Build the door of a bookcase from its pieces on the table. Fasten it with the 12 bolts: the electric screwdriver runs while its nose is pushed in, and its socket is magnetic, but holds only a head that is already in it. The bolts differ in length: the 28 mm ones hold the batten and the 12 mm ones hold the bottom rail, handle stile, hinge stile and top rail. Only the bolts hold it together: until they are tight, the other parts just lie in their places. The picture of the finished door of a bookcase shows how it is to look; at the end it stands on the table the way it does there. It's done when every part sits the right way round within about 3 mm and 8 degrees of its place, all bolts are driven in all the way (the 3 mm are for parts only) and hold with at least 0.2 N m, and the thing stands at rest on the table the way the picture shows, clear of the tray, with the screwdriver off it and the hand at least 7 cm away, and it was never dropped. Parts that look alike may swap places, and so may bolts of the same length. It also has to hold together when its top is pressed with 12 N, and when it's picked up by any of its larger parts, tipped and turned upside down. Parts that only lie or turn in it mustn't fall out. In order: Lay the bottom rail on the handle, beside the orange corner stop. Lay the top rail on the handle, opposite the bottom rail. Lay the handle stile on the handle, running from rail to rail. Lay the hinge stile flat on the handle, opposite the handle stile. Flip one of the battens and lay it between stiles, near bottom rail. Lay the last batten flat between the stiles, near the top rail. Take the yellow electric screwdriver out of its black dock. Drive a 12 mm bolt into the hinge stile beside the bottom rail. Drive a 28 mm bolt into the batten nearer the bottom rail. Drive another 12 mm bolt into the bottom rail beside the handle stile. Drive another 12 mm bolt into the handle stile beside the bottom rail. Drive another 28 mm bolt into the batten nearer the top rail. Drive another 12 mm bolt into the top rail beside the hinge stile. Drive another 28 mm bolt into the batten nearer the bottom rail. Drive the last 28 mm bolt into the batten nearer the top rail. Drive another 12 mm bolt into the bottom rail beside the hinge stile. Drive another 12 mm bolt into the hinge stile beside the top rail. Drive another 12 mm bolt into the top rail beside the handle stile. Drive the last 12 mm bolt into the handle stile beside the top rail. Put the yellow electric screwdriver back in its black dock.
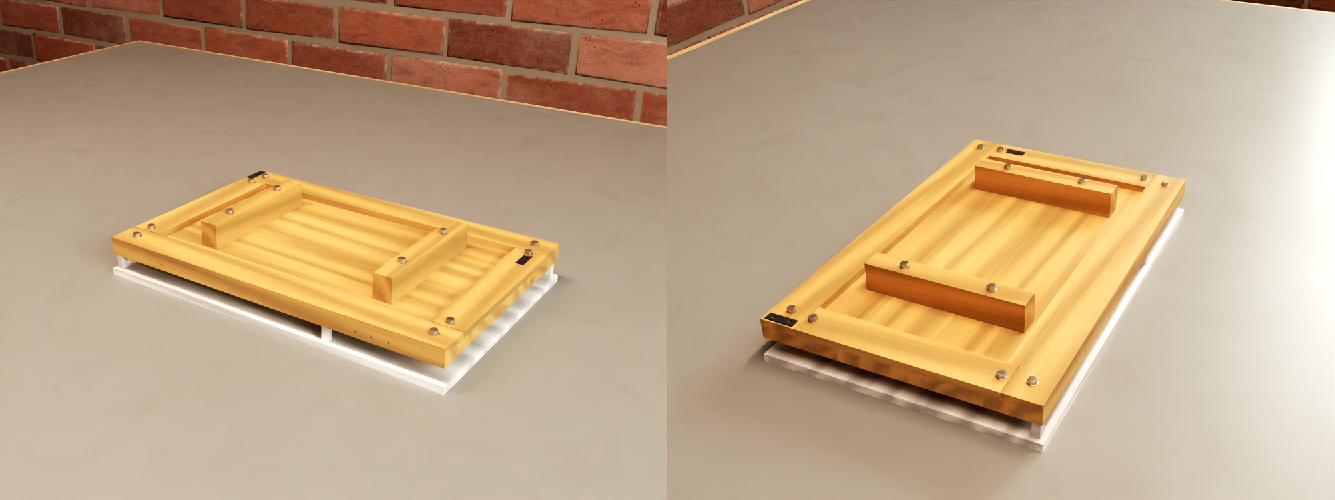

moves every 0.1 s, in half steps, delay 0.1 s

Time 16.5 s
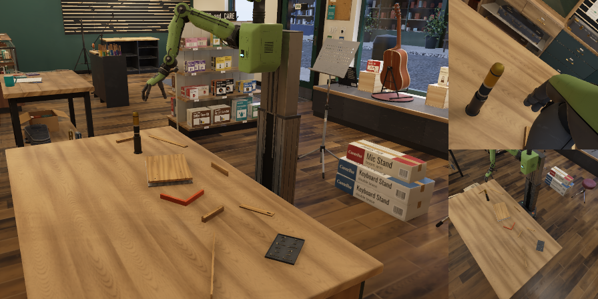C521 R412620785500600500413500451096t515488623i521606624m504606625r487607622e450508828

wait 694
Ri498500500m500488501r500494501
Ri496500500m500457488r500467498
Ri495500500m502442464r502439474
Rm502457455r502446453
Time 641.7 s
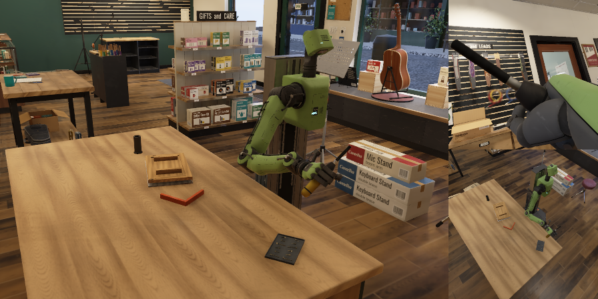C521 R597633530568537436468437429000t535563603i520537569m506536568r491533562e535654636

hold
hold
hold
Rm500507490
hold
hold
hold
Rr500509493
hold
hold
Ri501510489
hold
hold
Rm499507490
hold
hold
Rr499509493
Rm500507490
hold
hold
hold
hold
hold
Ri501510488
Rm501507490
hold
hold
hold
hold
Rr499508493
hold
Rm500507490
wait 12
Rm499507490
hold
Ri502510489
hold
Rm500507490
hold
hold
hold
hold
Rm501507490r499509493
hold
hold
hold
hold
Ri501510488
hold
hold
Rm500507490
hold
hold
hold
Rr500509493
hold
hold
hold
Rm499507490
hold
hold
hold
Rr499509493
Rm500507490
hold
hold
hold
Rm501507490
hold
hold
hold
hold
hold
hold
hold
Rm500507490
hold
hold
hold
hold
hold
hold
hold
Rm499507490
hold
hold
hold
hold
hold
Rm500507490
Rr499509493
hold
Rm501507490
hold
hold
hold
hold
hold
hold
hold
hold
hold
Ri502510489
Rm500507490
hold
hold
hold
hold
Ri501510489
Rm499507489
hold
hold
hold
Rm500507490
hold
hold
hold
hold
hold
Rm501507490
Ri501510488
hold
hold
hold
hold
hold
hold
hold
hold
Rm500507490
hold
hold
hold
hold
hold
hold
hold
hold
hold
Rm499508490
Ri502510489
hold
hold
hold
Rm500507490
hold
hold
hold
Rm501507490
hold
hold
hold
Ri501510488
hold
hold
hold
hold
Rm500507490
hold
hold
hold
hold
hold
hold
Rm499507490
hold
hold
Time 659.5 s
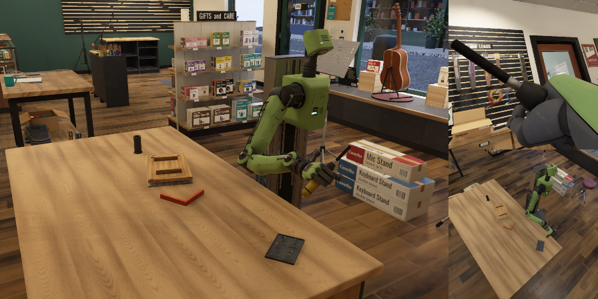C521 R597633530568537436468437429000t535563603i520537569m506536568r491533562e535654636

hold
hold
hold
Rm500507490
hold
hold
Rm501507490
hold
hold
hold
Rr500508493
hold
hold
hold
hold
hold
hold
Rm500507490
hold
hold
hold
hold
Rr499509493
Rm499507490
hold
hold
hold
hold
hold
Rm500507490
hold
hold
Rm501507490
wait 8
Rm500507490
hold
hold
hold
Rr499508493
hold
hold
hold
Rm499507490
hold
hold
hold
hold
Rm500507490
hold
hold
hold
Rm501507490
hold
hold
hold
Rr499509493
hold
hold
Ri502510489
hold
hold
Rm500507490
hold
hold
hold
hold
Ri501510489
Rr500509493
hold
Rm499507490
hold
hold
Ri501510488
hold
Rm500507490
hold
Rr499509493
hold
hold
Rm501507490
hold
hold
hold
hold
hold
hold
hold
Rm500507490
hold
hold
hold
hold
hold
Ri502510488
hold
hold
hold
hold
Rr499508493
Rm499507490
hold
hold
hold
Rm500507490
hold
hold
hold
hold
hold
Ri501510488m501507490
hold
hold
hold
hold
hold
hold
Rm500507490
hold
hold
hold
hold
Rr499509493
hold
Ri501510489
hold
hold
hold
hold
hold
Rm499507490
hold
hold
Rr500509493
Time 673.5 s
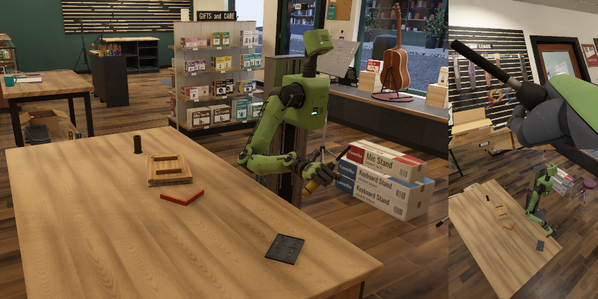C521 R597633530568537436468437429000t535563603i520537569m505536568r491533562e535654636

Rm500507490
hold
hold
hold
Ri502510488m501507490
hold
hold
hold
hold
hold
hold
hold
Rr499508493
Rm500507490
hold
hold
hold
hold
Ri501510488m499507490
hold
hold
hold
hold
hold
Rm500507490
hold
hold
Rm501507490
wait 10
Rm500507489
hold
hold
hold
hold
hold
hold
Rm499507490
hold
hold
hold
hold
Rm500508490
hold
Ri502510489
Rm501507490
hold
Rr499509494
hold
hold
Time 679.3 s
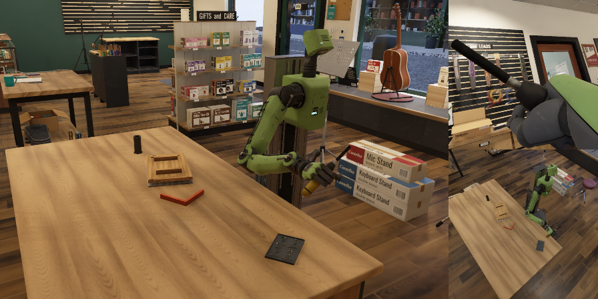C521 R597633530568537436468437429000t536563603i520537569m506536568r491533562e535654636

hold
hold
Ri501510488
Rr499508493
Rm500507490
hold
hold
hold
hold
hold
hold
Rm499507490
hold
hold
hold
hold
hold
Rm500508490r500508493
hold
Rm501507490
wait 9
R499500498500502506500r499508493
R500502489501506513500
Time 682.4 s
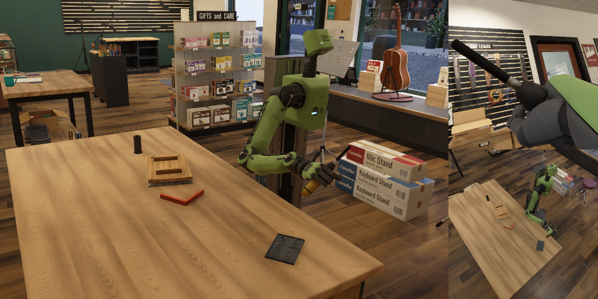C521 R597633530568537436468437429000t535563603i520537569m506536568r491533562e535654636

R501506482503512518500
R503510475504516526500m500507490
R504510472507516532500
R505510474507514534500
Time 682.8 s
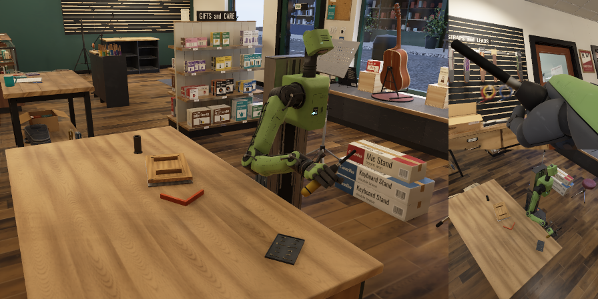C521 R597634526558545432470434431000t535563603i520537569m506536568r491533562e540655634

R508510477508512536500
R509510479511510537500
R510508483511508539500
R509510485513506538500
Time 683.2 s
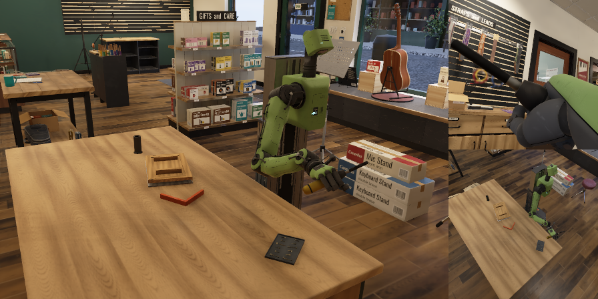C521 R597637520538561430480432430000t535563603i520537569m506536568r491533562e550655629

R508510488513504538500
R507508491513502536500
R506508493513498536500
R506508493513498538500m499507490
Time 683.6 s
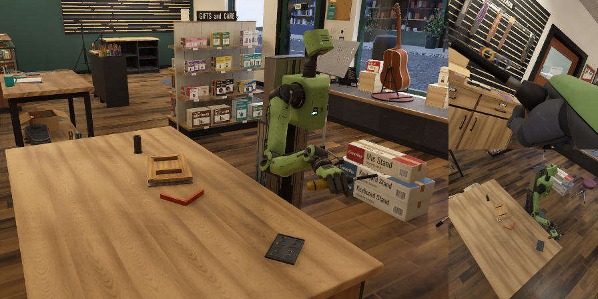C521 R598640517518574435496435424000t535563603i520537569m506536568r491533562e558653625

R504510494513496538500
R503508497513494536500
R499510498514494535500
R497508499514492535500m500507490
